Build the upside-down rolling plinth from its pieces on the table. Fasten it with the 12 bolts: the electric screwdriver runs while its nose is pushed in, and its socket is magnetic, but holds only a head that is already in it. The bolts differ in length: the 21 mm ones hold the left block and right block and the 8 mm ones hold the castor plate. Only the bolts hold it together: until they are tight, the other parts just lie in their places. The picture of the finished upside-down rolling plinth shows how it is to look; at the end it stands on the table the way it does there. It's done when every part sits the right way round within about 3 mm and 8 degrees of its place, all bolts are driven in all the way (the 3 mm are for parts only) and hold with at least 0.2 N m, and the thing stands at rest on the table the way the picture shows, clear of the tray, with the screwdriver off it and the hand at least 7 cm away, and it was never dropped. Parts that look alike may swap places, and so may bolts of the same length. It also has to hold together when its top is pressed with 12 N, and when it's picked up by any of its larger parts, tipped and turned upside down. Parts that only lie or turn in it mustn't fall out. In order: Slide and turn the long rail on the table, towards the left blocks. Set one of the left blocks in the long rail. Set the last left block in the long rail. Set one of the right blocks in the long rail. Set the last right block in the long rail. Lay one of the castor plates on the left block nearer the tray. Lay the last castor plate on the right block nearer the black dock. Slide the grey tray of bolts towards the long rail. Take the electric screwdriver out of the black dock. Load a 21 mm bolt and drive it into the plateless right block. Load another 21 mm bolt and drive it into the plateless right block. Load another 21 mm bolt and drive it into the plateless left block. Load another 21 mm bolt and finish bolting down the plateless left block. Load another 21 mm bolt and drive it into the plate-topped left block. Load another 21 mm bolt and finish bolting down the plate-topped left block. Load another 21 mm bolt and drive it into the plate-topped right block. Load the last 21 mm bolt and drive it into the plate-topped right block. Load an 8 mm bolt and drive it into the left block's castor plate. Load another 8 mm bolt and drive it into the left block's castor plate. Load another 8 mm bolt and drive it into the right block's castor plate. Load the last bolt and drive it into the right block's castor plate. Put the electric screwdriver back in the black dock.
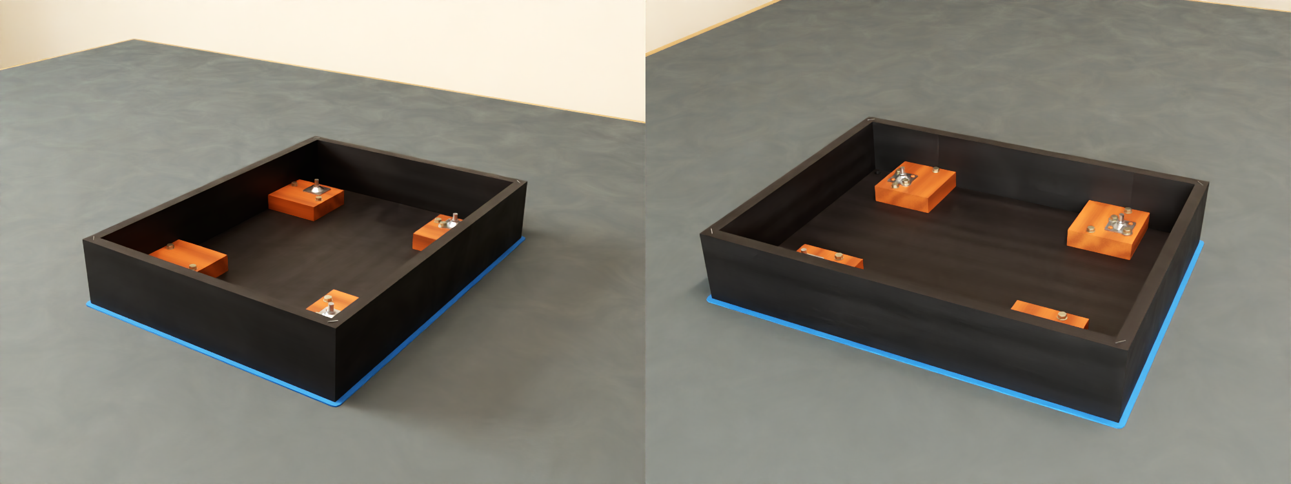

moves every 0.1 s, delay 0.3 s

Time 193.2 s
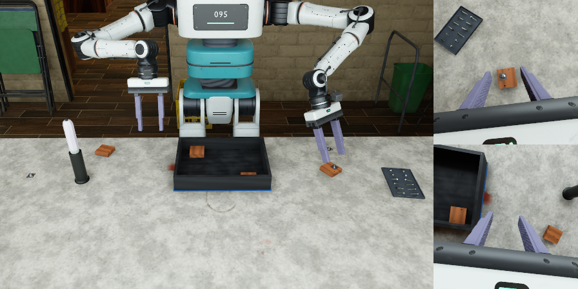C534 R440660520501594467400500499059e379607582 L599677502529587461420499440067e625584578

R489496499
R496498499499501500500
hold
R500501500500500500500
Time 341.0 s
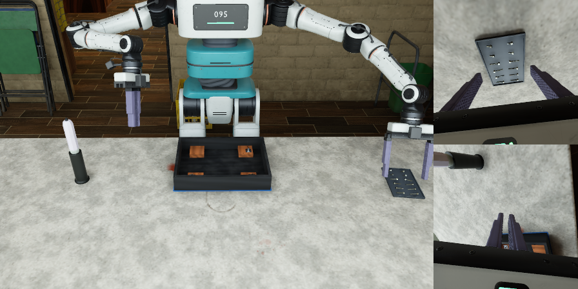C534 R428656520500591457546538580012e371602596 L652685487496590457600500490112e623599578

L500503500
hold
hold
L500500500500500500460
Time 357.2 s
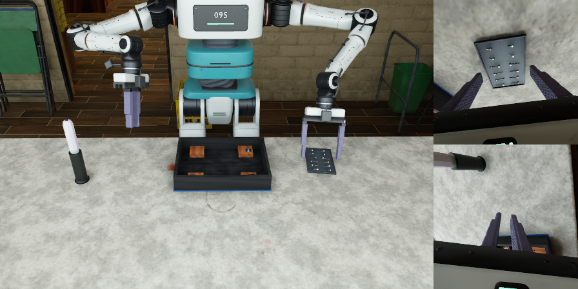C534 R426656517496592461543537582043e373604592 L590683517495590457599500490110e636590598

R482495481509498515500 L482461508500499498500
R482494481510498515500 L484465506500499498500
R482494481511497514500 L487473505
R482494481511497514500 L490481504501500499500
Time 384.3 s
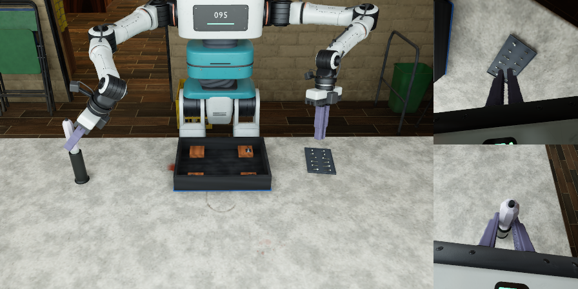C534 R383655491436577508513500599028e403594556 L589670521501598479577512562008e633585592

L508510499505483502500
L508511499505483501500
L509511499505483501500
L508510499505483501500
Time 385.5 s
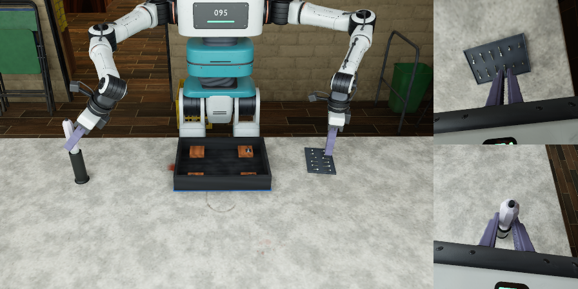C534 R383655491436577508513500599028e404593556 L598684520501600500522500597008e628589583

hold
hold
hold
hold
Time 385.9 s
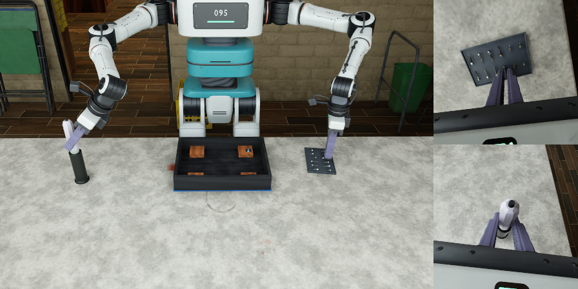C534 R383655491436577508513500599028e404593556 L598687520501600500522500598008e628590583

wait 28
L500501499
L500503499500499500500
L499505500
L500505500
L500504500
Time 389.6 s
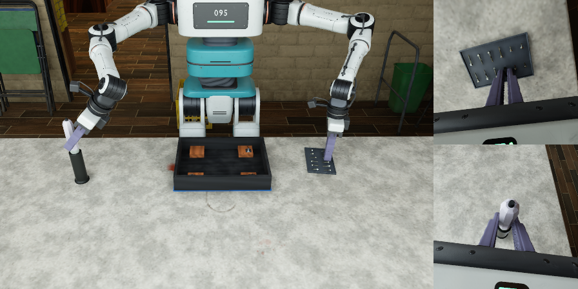C534 R383655491436577508513500599028e404593556 L598689519501600500521500598008e627591582

L500500500500500500492
hold
hold
hold
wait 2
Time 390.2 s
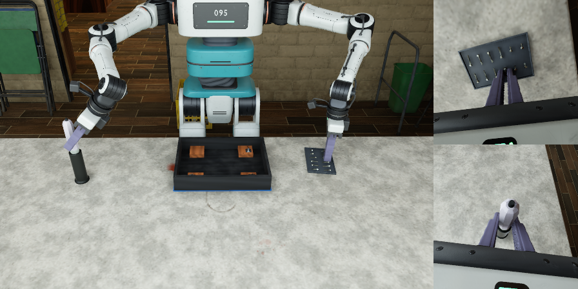C534 R383655491436577508513500599028e404593556 L598689520501600500521500598008e627591582

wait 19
R500499500 L500499500
R500491500 L500491500
R500480500 L498483500500500501500
R501467500 L492484501501499507500
R501458500 L485490501502499513500
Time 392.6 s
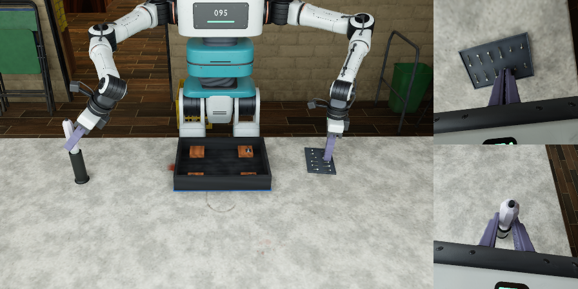C534 R383655491436577508513500599028e404593556 L598689520501600500521500598002e627591582

R500451501 L481494501502499517500
R500450501 L479494501502498519500
R501461501 L479494501502498519500
R504476501501499500500 L479494501502498519500
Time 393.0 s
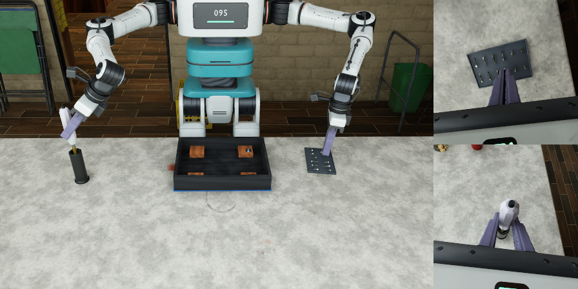C534 R384642491437577508513500599028e402587556 L594683520491600501520501598002e629590584

R513487502503495498500e500485501 L479493501502498519500
R525492503504490494500e499480503 L480493502502499519500
R533496505505487492500e498481505 L480493501502499518500
R537499508506486492500e499484505 L479492501503498518500
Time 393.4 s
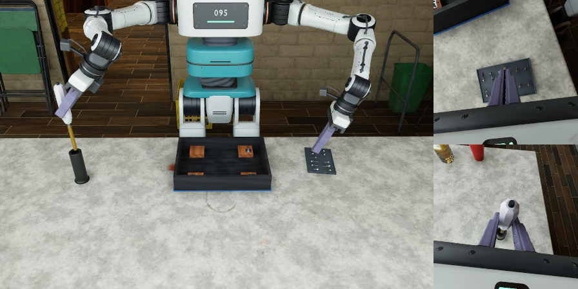C534 R384626491437577508512500599028e403579557 L585680520462593504517503598002e630593586

R538499507506485491500e500482504 L479490500503499519500
R538501507506484491500e502483504 L480492502503499519500
R539501506505484492500e503482503 L481491501503499519500e494512495
R539500506505484492500 L481491502503499518500
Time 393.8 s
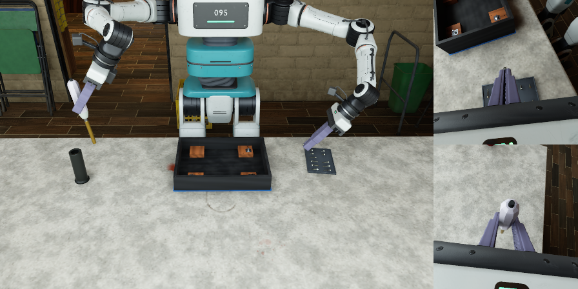C534 R398624493444583503493492599028e402571558 L576677520438578505514504599002e629598586

R539499506504484492500 L481491501503499518500e492522498
R538501507504483492500e501496501 L481491501504499519500e490530500
R538500507503483493500 L482490502504499519500e488530499
R539499507503483493500 L482490502503499518500e486528499
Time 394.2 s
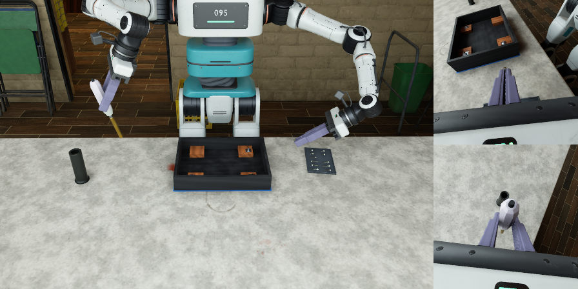C534 R415624496455589497467486594028e403565560 L567672521418557507511503599002e626603584

R539499507503483493500 L483491501503499518500
R538500506502483493500 L484492501503500516500e483525497
R538500505501483494500 L483494502502500512500
R539499506501482494500 L482496502502500508500e491516502
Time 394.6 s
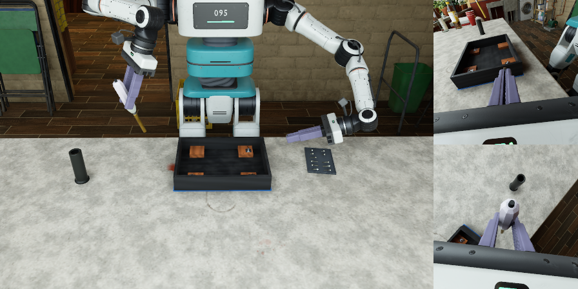C534 R432625499466594491442487581028e403563560 L559668521405531509509501600002e621616584

R539498507500482494500 L485497501501500504500
R539499507499483494500 L488499501
R539500507499482495500 L492499501e499505503
R538500507499482495500 L495500500
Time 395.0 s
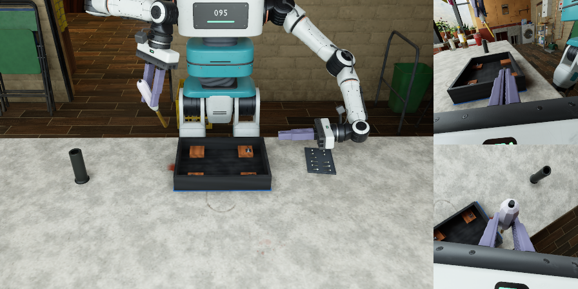C534 R450625501479597486422492562028e406564558 L552665522401512509509499600002e615625583

R538499506498482495500
R539498506498482495500
R539499507497482495500
R539499507496483495500
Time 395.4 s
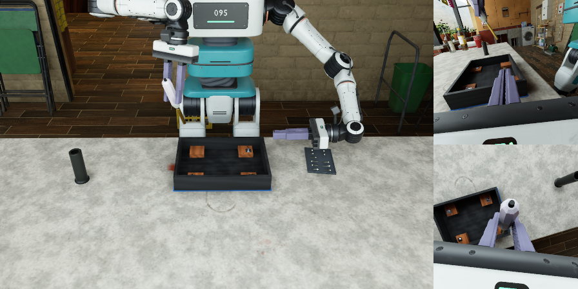C534 R467625505491598481407499538028e408564557 L548665522401511509509499600002e614627584

R538498507496483496500
R538498507496482496500
R538498507495482496500
R539498507494483496500
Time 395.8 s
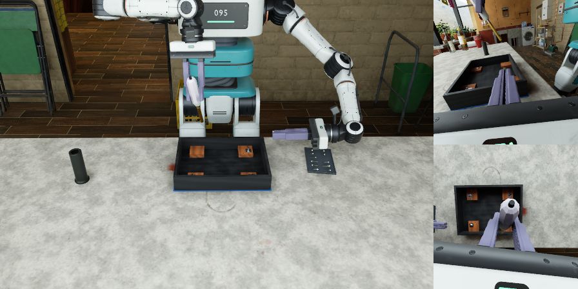C534 R487625508506597475401508508028e414566554 L548665522401511509509499600002e614627584

R539498507493483497500
R538498507493483497500
R538498507493483497500
R538498507493483497500
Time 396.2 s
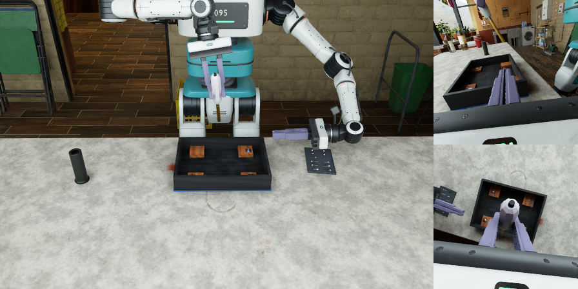C534 R502624511517594471402512483028e418567552 L548665522401511509509499600002e614627584

R538498507492484497500
R538498507491484497500
R538498508491484497500
R538498508490484497500
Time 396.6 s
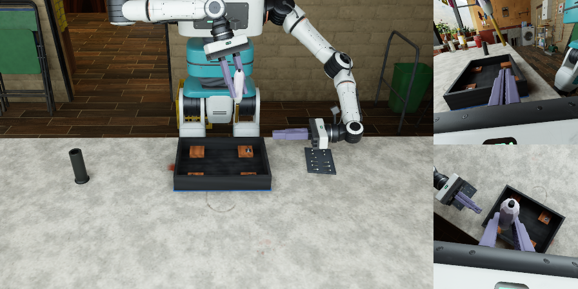C534 R520624514529590467411513456028e426569549 L548665522401511509509499600002e614627584

R537497507490485498500
R534497507491486498500
R528498506492489498500
R520500504494492498500
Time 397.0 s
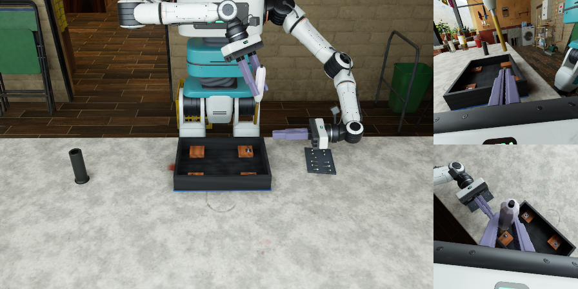C534 R537623517541583463425508434028e434570548 L548665522401511509509499600002e614627584

R511504502496496499500
R504507501
R501506501500499500500
R500504500
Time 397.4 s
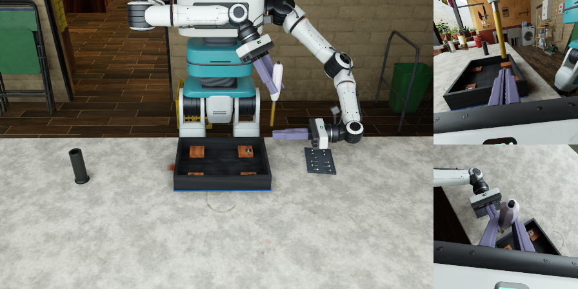C534 R550623520550578462438501422028e440572547 L548665522401511509509499600002e614627584

hold
hold
hold
hold
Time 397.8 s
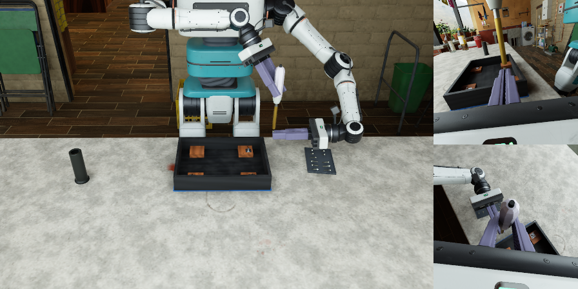C534 R551626520550577461439500421028e441573547 L548665522401511509509499600002e614627584

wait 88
R499501500499500499500
R499502500
R499502500
R500502500
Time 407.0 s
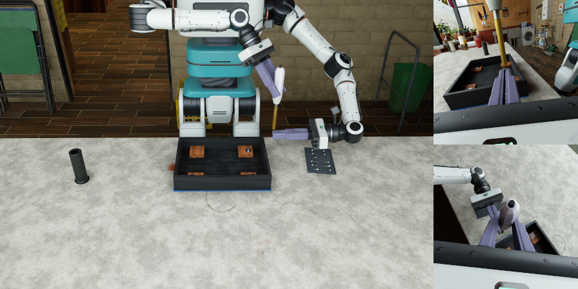C534 R551626520551577461439500421028e441573547 L548665522401511509509499600002e614627584

R500503500
R499502501
R499501501
R500501500500501500500 L500500501500499500500
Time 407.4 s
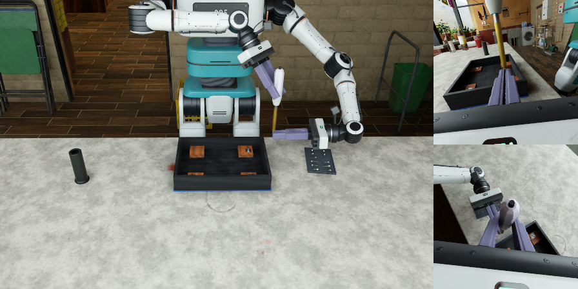C534 R551627520551577461439500421028e440574546 L548665522401511509509499600002e614627584

R500501500500505500500 L500499500500496500500
R500500499500508500500 L499498499500492501500e510505520
R499500500500512500500 L499499500500488501500
R499501500500515500500 L500499500500485501500e516506536
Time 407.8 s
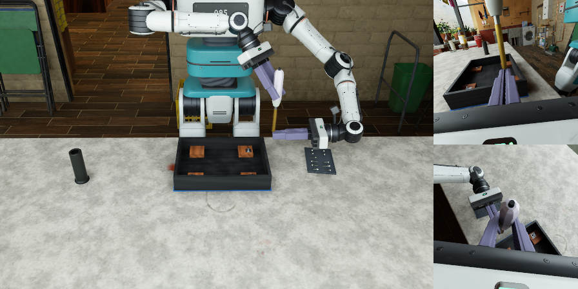C534 R551628520551577460438500422028e440575546 L548665522401511507507499600002e615627585

R500500500499517500500 L501499499500483501500e513508540
R499500499500518500500 L500498499500482501500e510507540
R499500499500517500500 L500498499500483500500e508505538
R499500500500516499500 L501499499499485500500
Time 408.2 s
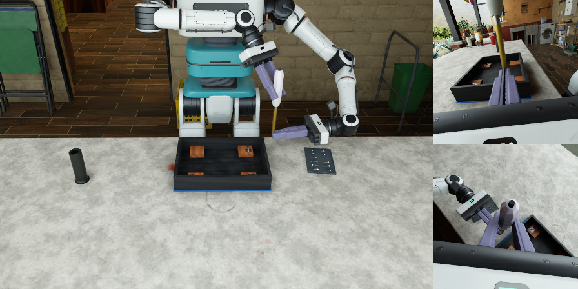C534 R550628520541577451424500435028e446573547 L548665522401511488488499599002e621629597

R499501501500513500500 L500499500499488501500e502504525
R499500501500508500500 L500500500500491501500
R499500500500504500500
hold
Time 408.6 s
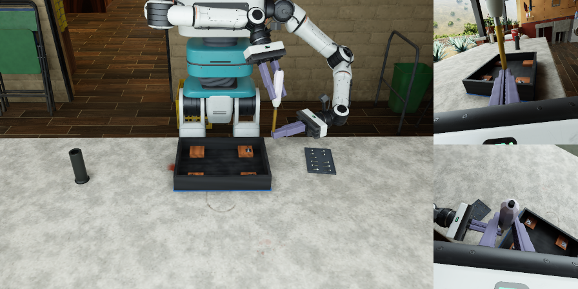C534 R550628519526577441409500459028e457571549 L548665522408511462461499592001e625631616

L500500500
hold
hold
L500500500
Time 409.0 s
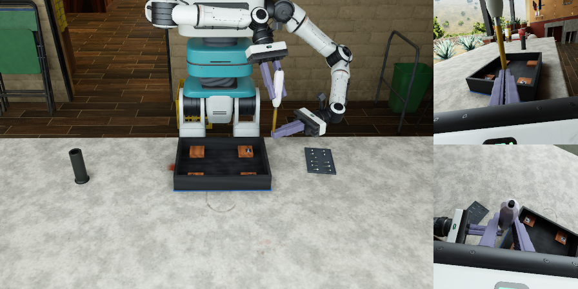C534 R550628519524576440407500462028e459570549 L548665522410511458458499591001e625632618

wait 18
L500500500500500500515
L500500500500499500513
hold
hold
hold
